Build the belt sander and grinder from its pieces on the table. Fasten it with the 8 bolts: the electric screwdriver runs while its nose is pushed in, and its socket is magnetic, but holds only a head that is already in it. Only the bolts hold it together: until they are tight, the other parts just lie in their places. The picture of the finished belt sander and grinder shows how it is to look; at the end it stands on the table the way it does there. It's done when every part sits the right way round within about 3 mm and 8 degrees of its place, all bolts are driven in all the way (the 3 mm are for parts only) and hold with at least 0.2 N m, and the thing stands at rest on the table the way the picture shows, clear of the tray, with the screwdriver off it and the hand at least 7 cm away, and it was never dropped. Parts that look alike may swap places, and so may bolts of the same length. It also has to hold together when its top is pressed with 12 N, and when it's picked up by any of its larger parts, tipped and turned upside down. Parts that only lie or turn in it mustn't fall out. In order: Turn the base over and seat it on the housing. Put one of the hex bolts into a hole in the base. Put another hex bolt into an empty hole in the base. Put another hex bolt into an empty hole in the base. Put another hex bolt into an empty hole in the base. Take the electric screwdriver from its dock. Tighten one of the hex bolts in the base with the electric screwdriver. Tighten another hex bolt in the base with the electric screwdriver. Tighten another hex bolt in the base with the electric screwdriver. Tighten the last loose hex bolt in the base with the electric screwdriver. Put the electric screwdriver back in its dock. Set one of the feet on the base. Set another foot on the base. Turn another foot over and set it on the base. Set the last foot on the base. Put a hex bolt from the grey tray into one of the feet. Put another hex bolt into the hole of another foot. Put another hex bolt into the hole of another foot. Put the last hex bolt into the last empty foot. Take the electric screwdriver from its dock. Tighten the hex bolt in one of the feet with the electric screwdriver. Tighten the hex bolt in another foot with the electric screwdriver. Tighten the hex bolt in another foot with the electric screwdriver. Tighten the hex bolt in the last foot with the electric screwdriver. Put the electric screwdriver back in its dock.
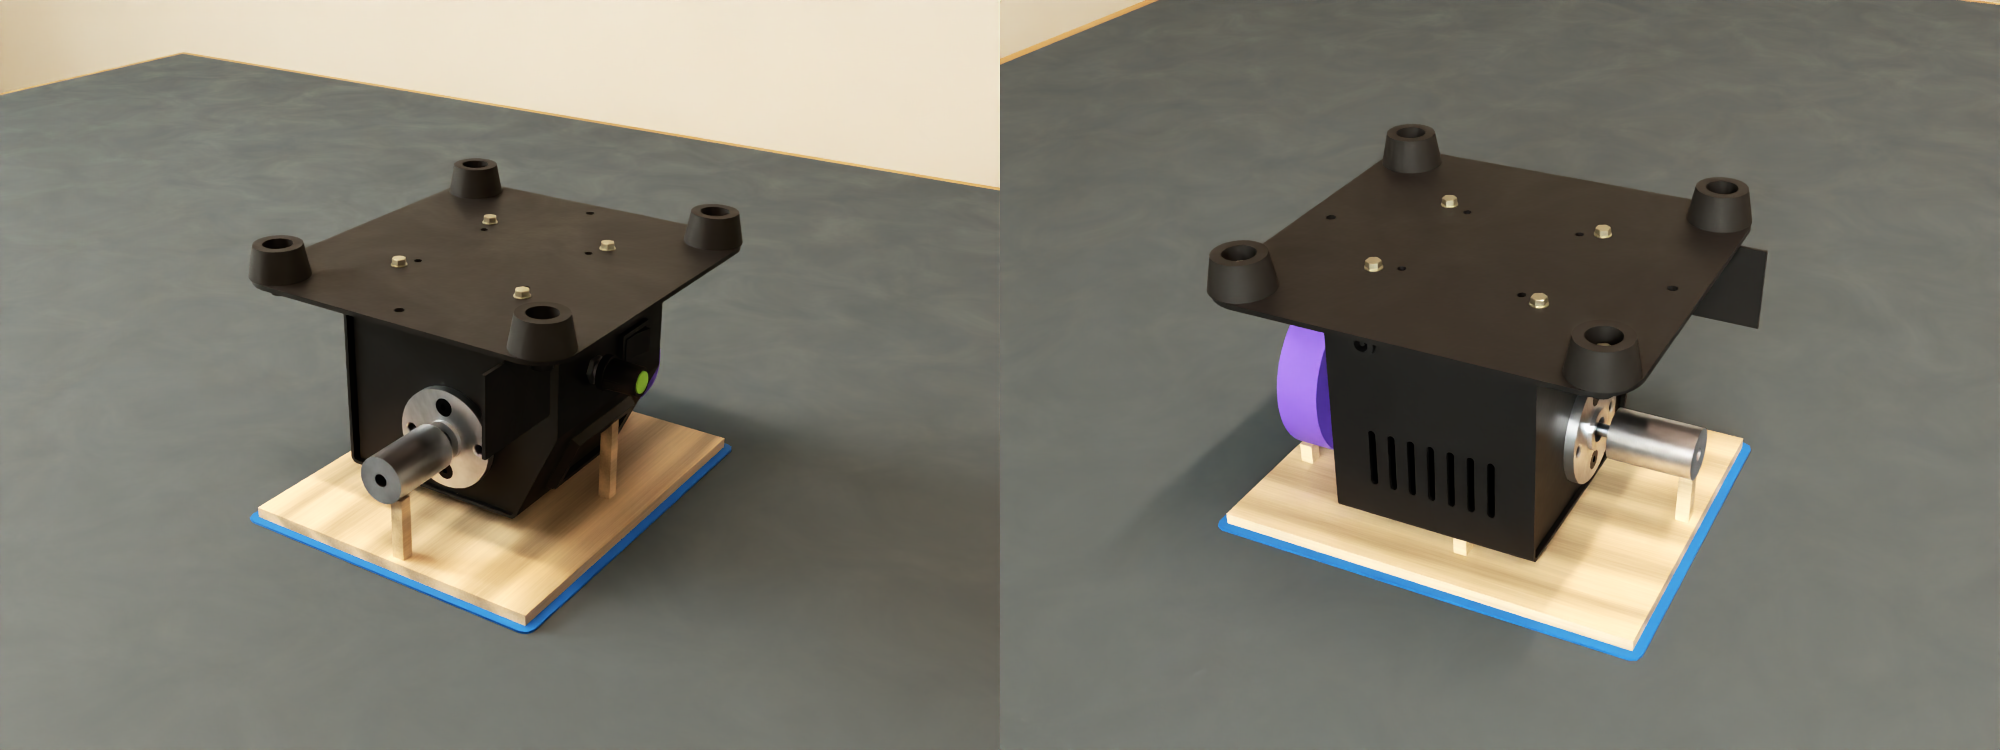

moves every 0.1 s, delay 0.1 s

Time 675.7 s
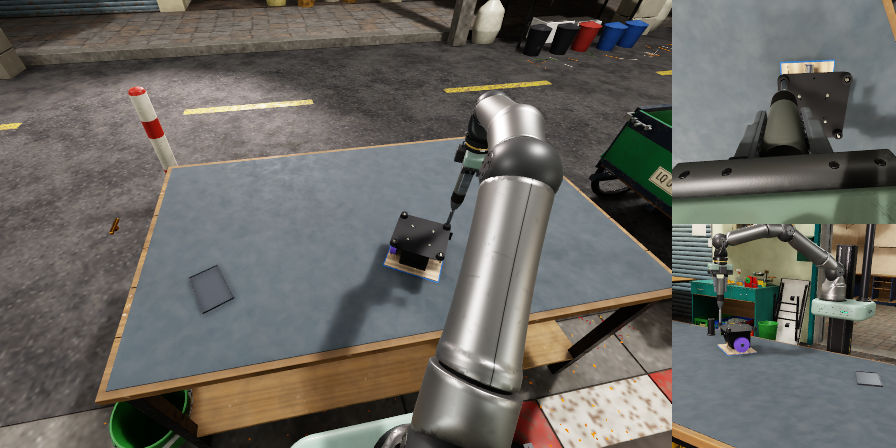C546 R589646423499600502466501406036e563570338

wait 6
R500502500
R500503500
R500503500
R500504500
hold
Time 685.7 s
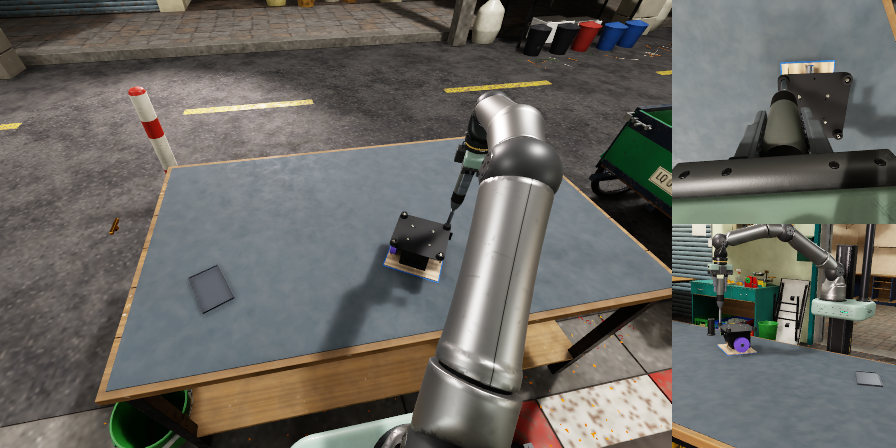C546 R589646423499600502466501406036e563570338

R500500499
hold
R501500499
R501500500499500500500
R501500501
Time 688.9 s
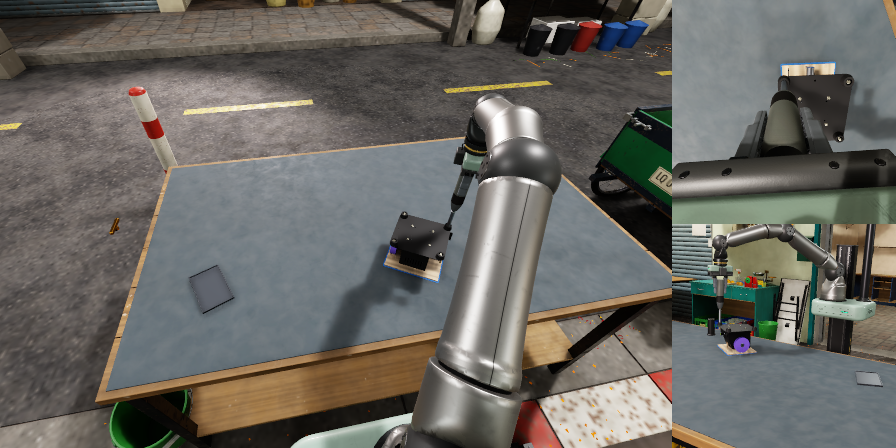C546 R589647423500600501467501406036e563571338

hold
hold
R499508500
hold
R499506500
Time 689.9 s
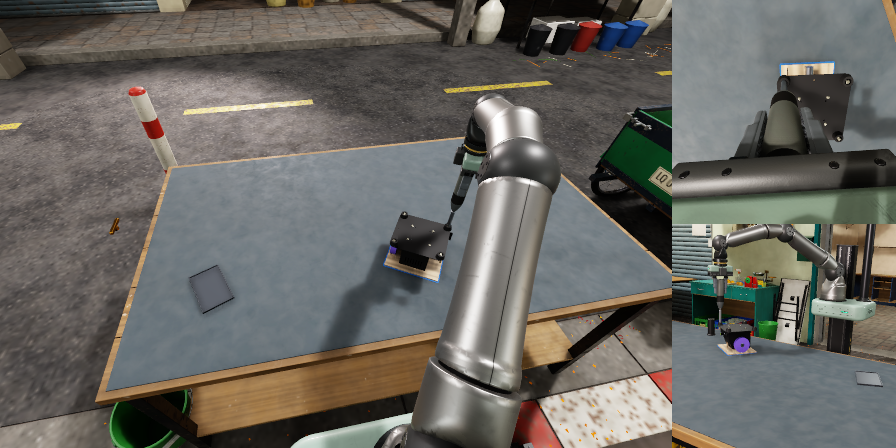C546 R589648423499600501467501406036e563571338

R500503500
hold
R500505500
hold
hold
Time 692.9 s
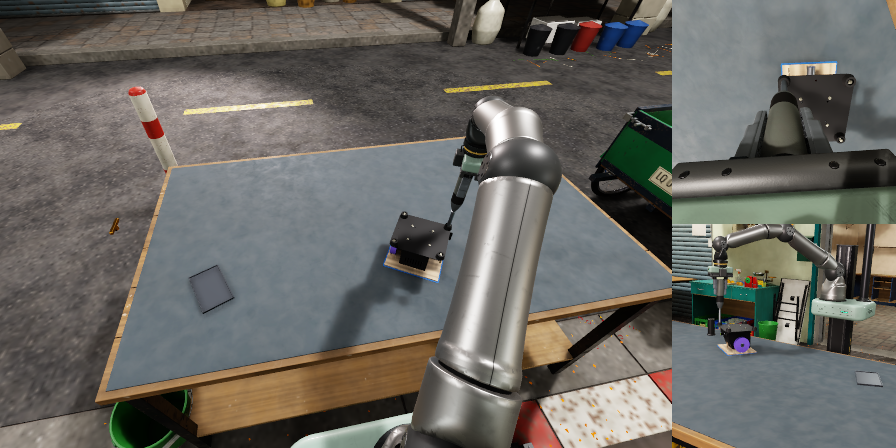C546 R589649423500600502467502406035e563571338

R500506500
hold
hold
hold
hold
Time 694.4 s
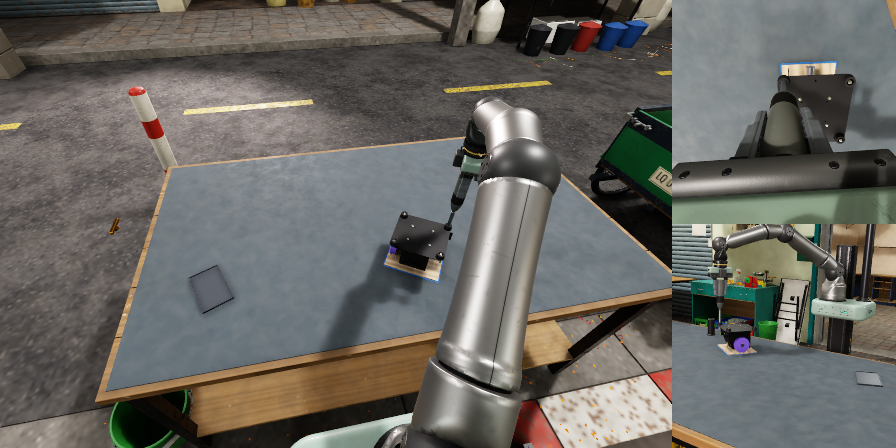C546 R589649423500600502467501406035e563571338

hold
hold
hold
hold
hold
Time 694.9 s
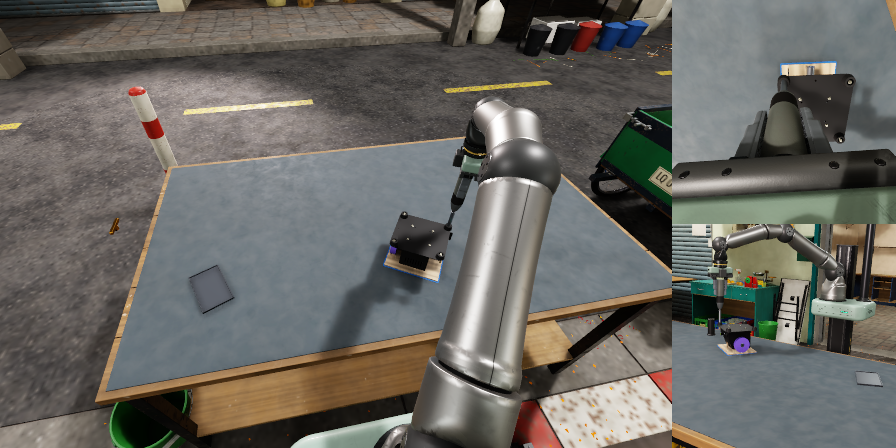C546 R589649423500600501467501406035e563571338

hold
hold
hold
hold
hold
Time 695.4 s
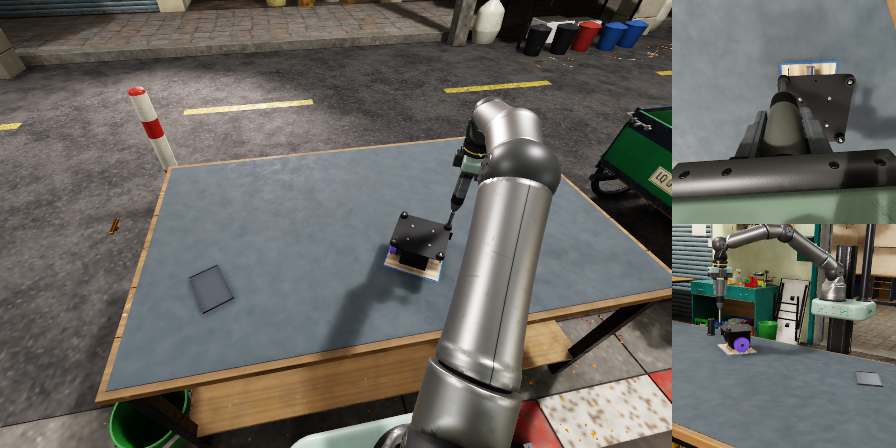C546 R589649423500600502467501406035e563571338

hold
hold
hold
hold
hold
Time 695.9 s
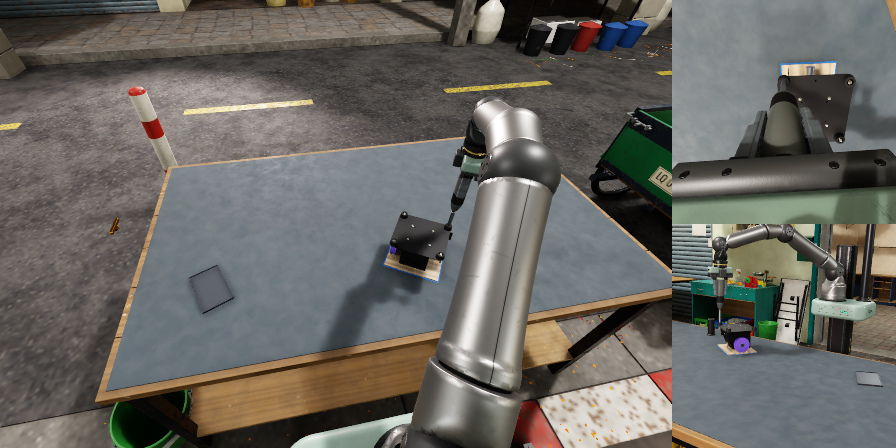C546 R589649423500600501467501406035e563571338

hold
hold
hold
hold
hold
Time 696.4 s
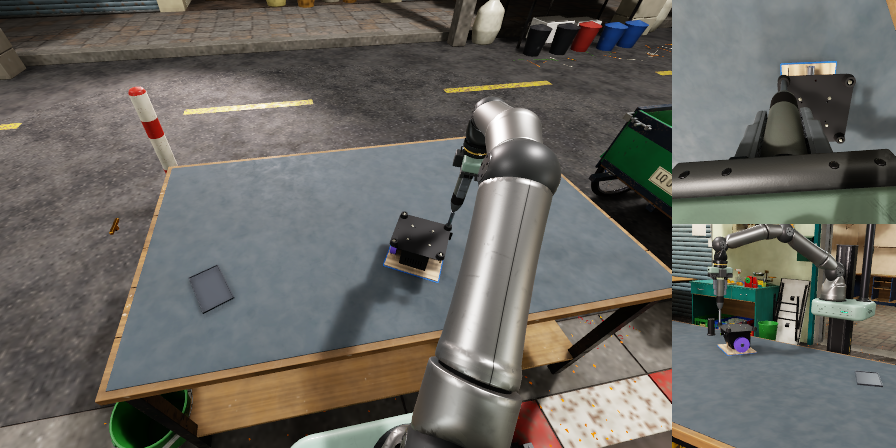C546 R589649423500600502467501406035e563571338

hold
hold
hold
hold
hold
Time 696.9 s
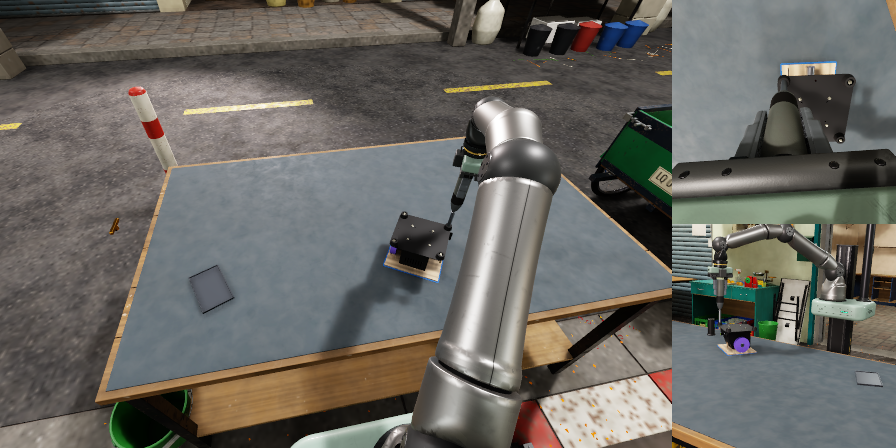C546 R589649423500600501467501406035e563571338

hold
R500505500
hold
hold
R500506499
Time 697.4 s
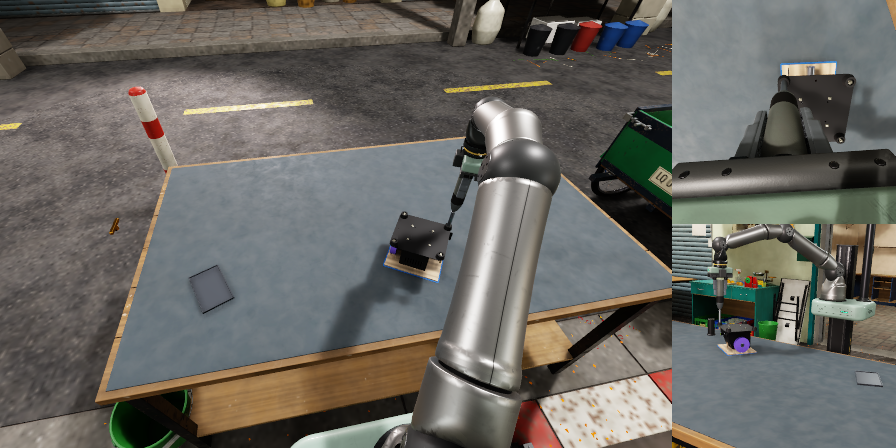C546 R589650423500600502467501406035e563571339

hold
hold
hold
hold
hold
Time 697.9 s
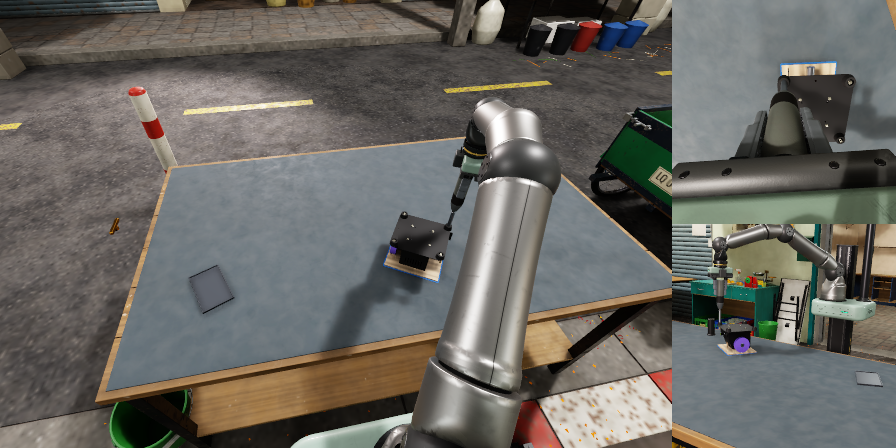C546 R589650423500600502467501406035e563571339

hold
hold
R499506500
hold
hold
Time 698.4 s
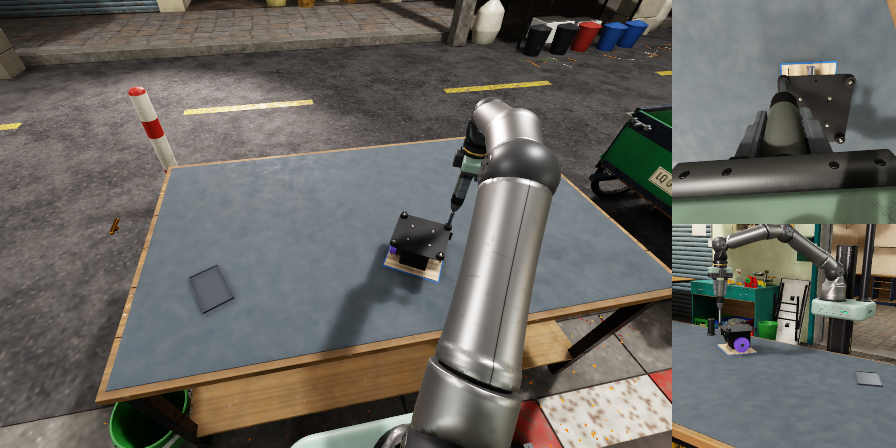C546 R589650423500600502467502406035e563571339

hold
hold
hold
hold
hold
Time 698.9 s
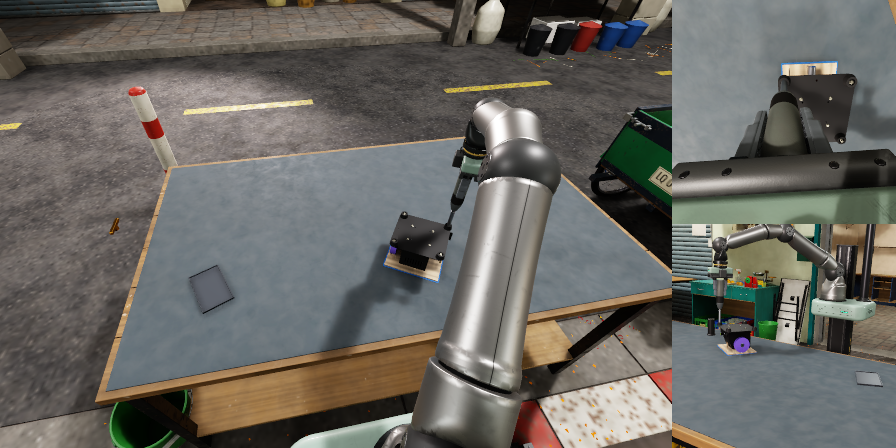C546 R589650423500600502467502406035e563571338

hold
hold
hold
hold
hold
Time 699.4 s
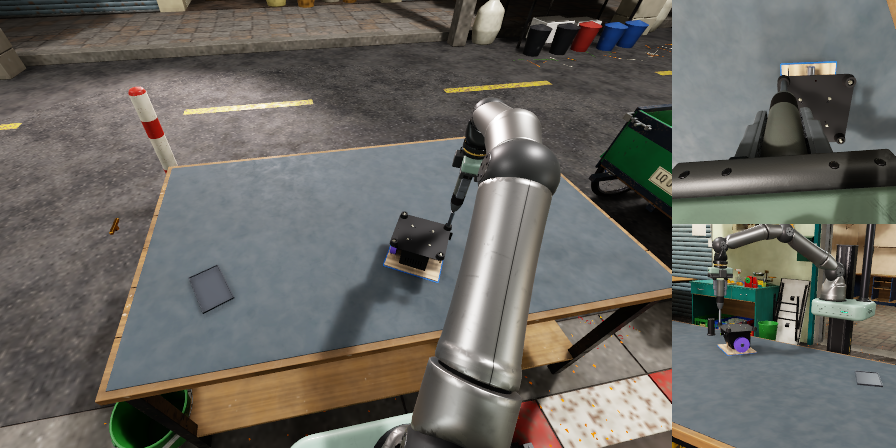C546 R589650423500600502467501406035e563571339

R500505499
hold
hold
hold
hold
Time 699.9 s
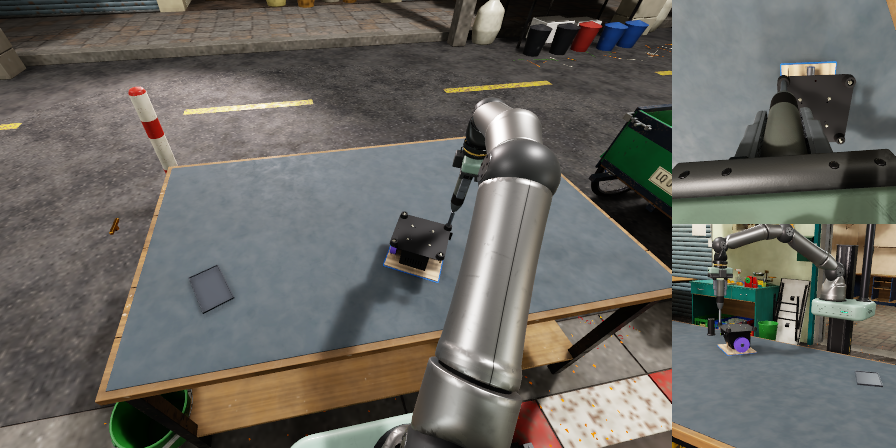C546 R589650423500600502467501406035e563571339

hold
hold
hold
hold
hold
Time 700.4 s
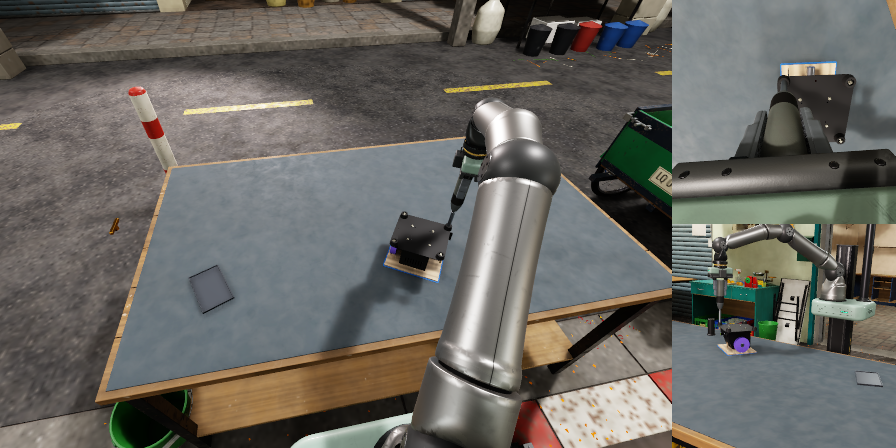C546 R589650423500600502467501406036e563571339

R500506500
hold
hold
hold
hold
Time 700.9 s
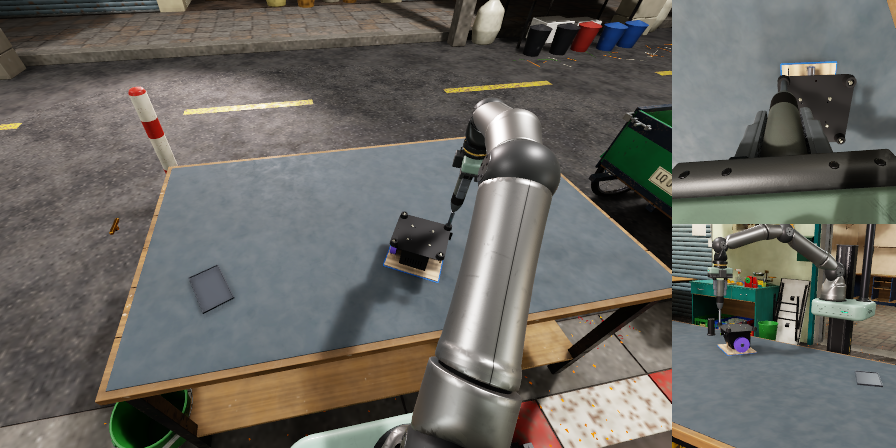C546 R589650423500600502467501406036e563572339

hold
hold
hold
hold
hold
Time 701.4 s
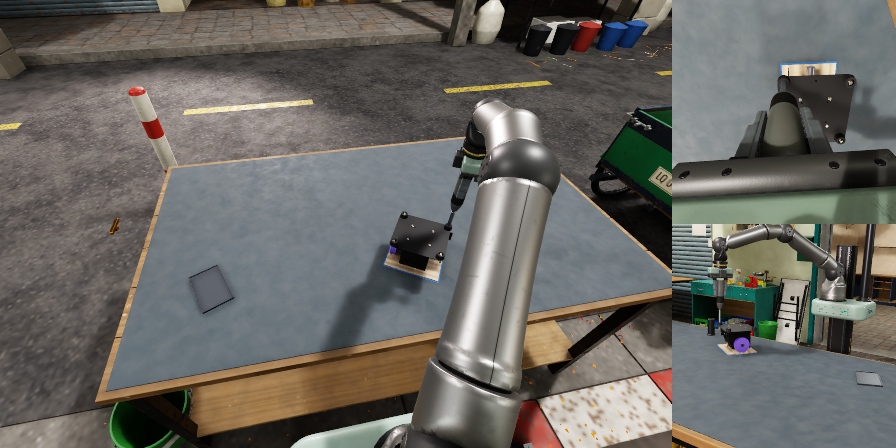C546 R589650423500600502467501406035e563571339

hold
hold
hold
hold
hold
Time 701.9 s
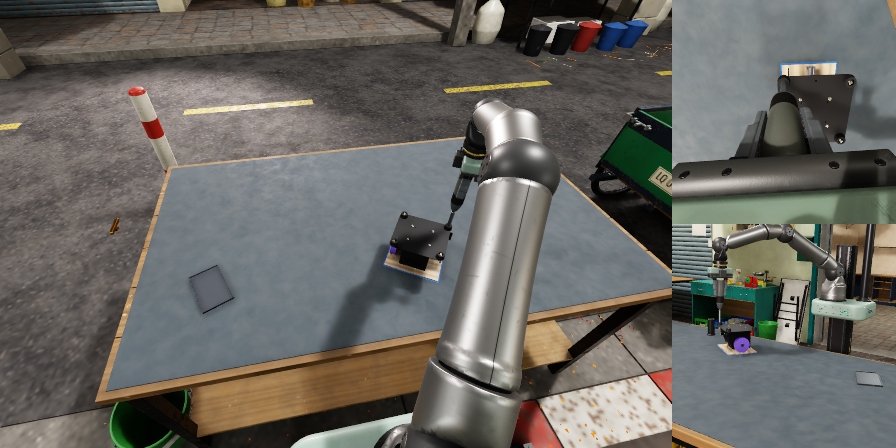C546 R589650423500600502467501406035e563571339

hold
hold
hold
hold
hold
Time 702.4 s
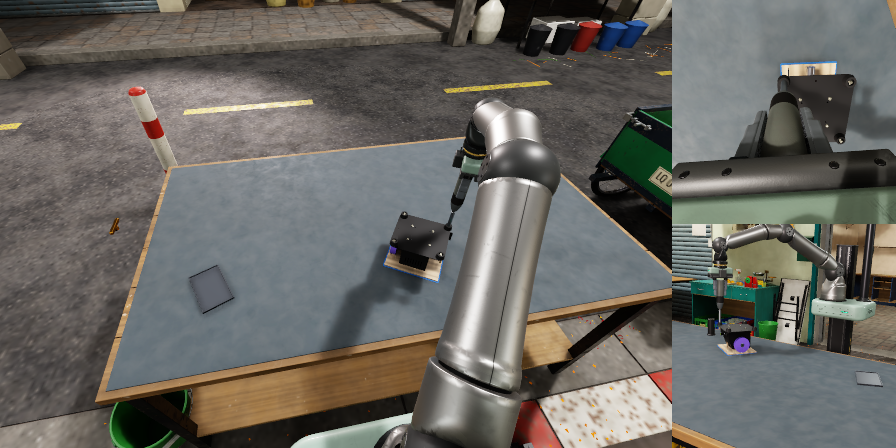C546 R589650423500600502467501406035e563571339

hold
hold
hold
R500507499
hold
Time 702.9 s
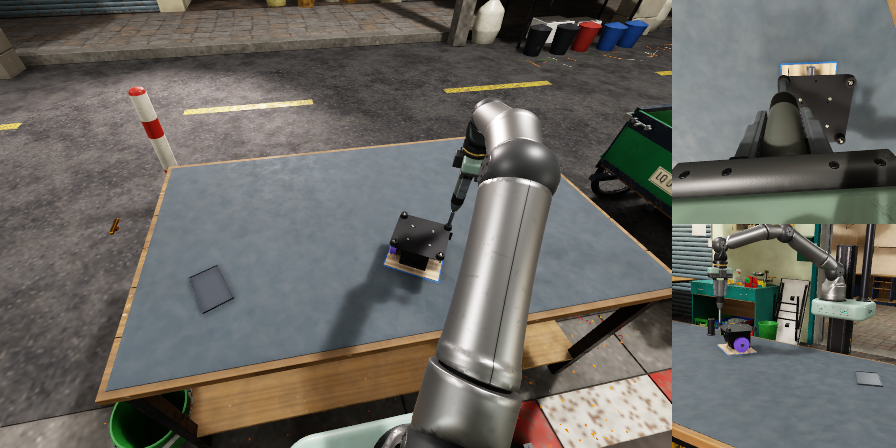C546 R589650423500600502467501406035e563571339

hold
hold
R500508500
hold
hold
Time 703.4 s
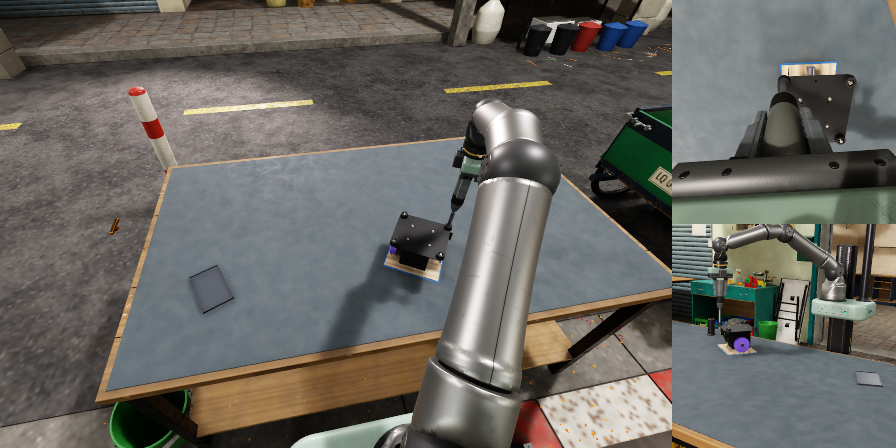C546 R589650423500600502467502406036e563571339

hold
hold
hold
hold
hold
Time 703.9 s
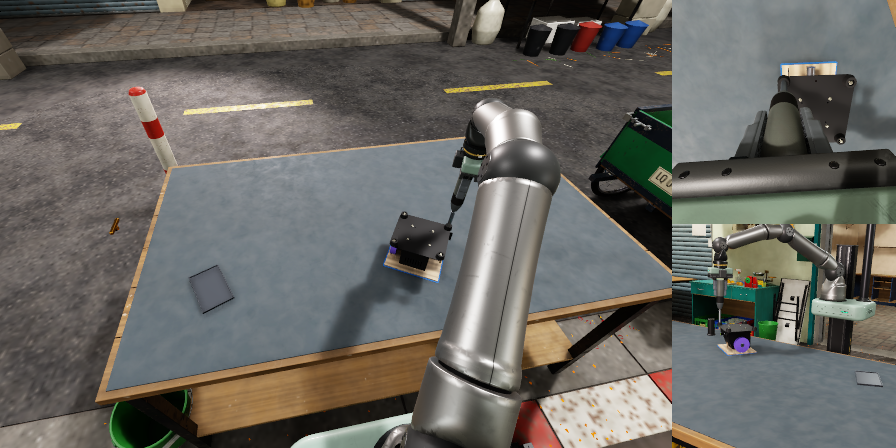C546 R589650423500600502467502406036e563571339

hold
hold
hold
hold
hold
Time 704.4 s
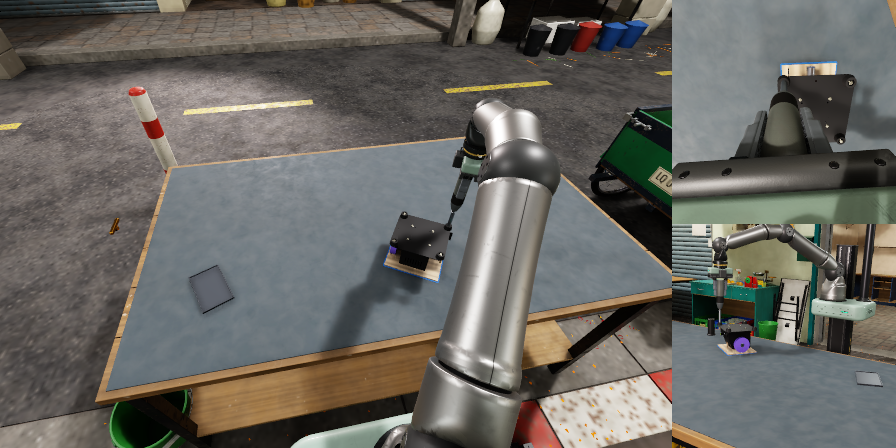C546 R589650423500600502467502406036e563571339

R500506500
R500504500
R500501500
R500498500
R500497500
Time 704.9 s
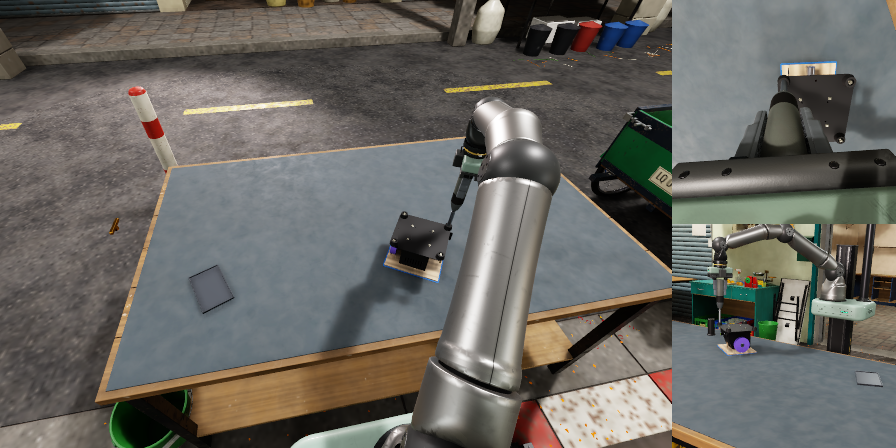C546 R589649423500600501467501406036e563571339

R500497499
R500494499
R500492500
hold
R500498500
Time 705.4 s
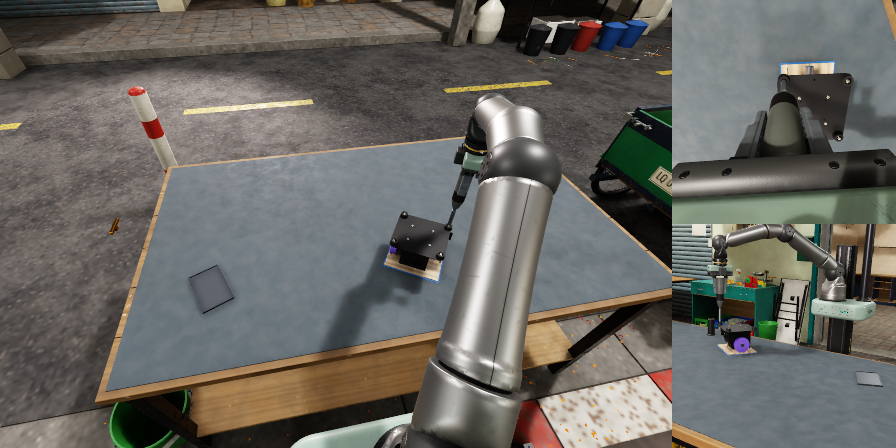C546 R589647423499600501466501406036e563571338

hold
hold
hold
hold
hold
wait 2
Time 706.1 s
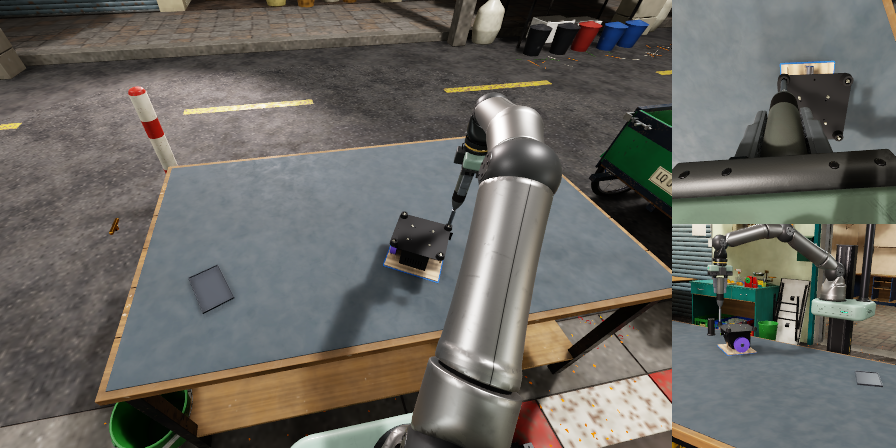C546 R589647423499600501466501406036e563571338

hold
hold
hold
hold
hold
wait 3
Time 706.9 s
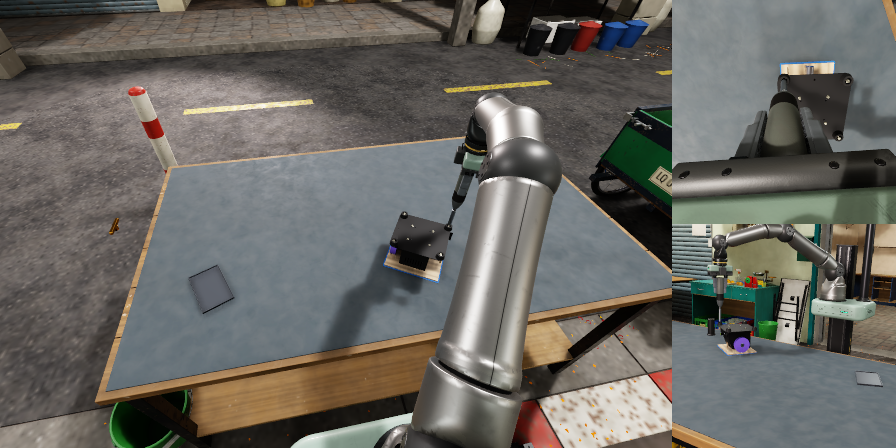C546 R589647423499600501467501406036e563571338

hold
hold
hold
hold
hold
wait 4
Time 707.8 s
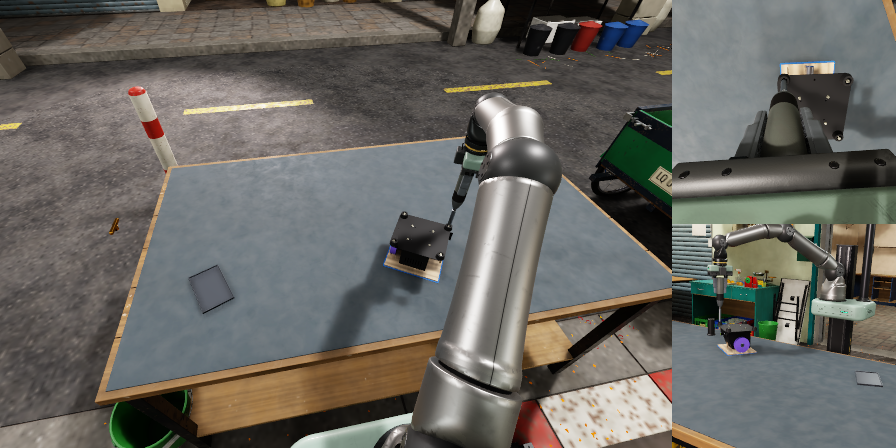C546 R589647423499600501467501406036e563571338

hold
hold
hold
hold
hold
